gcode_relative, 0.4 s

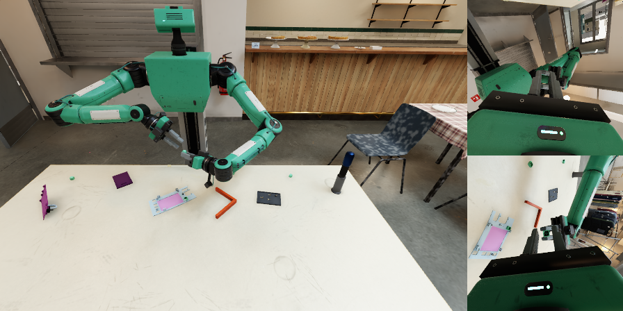R 475 40 1015, 22 77 -60, -4 62 78, 28. L 521 77 983, -58 -82 -4, 72 -53 45, 16. Base. Camera 1297 273 1510, -83 2 -56, 1 100 1

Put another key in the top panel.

T1 G91 G1 X4.1 Y4.6 Z-3.6 A0.3 B0.1 C-0.1 S28.0
T2 G91 G1 X0.0 Y0.0 Z0.0 A0.0 B0.0 C0.0 S0.0
